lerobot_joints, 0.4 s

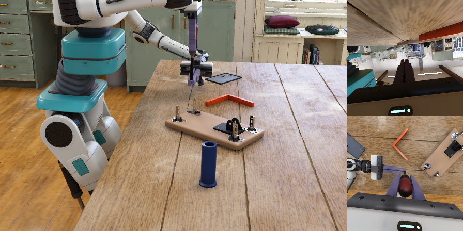R joints 98 3 -84 91 -84 96 93, 394 59 230, 3 0 -100, -9 -100 0, 33. L joints 22 44 -44 86 -42 66 -102, 390 70 87, -8 -99 -10, 100 -8 -1, 3. Torso joints 344. Base. Camera 485 -1640 619, -9 93 -36, 100 10 1
{"right_j1.pos": 98.1, "right_j2.pos": 3.0, "right_j3.pos": -84.3, "right_j4.pos": 90.6, "right_j5.pos": -83.7, "right_j6.pos": 96.2, "right_j7.pos": 93.2, "right_grip.pos": 26, "left_j1.pos": 21.7, "left_j2.pos": 44.0, "left_j3.pos": -44.4, "left_j4.pos": 85.8, "left_j5.pos": -42.4, "left_j6.pos": 66.4, "left_j7.pos": -102.2, "left_grip.pos": 2, "t1.pos": 343.5, "forward.pos": 0.0, "left.pos": 0.0, "turn_left.pos": 0.0}

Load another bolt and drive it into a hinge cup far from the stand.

{"right_j1.pos": 98.2, "right_j2.pos": 2.9, "right_j3.pos": -84.2, "right_j4.pos": 90.4, "right_j5.pos": -83.6, "right_j6.pos": 96.3, "right_j7.pos": 93.0, "right_grip.pos": 0, "left_j1.pos": 21.9, "left_j2.pos": 44.1, "left_j3.pos": -44.6, "left_j4.pos": 86.0, "left_j5.pos": -42.5, "left_j6.pos": 66.3, "left_j7.pos": -101.9, "left_grip.pos": 4, "t1.pos": 343.6, "forward.pos": -0.2, "left.pos": 0.0, "turn_left.pos": 0.0}
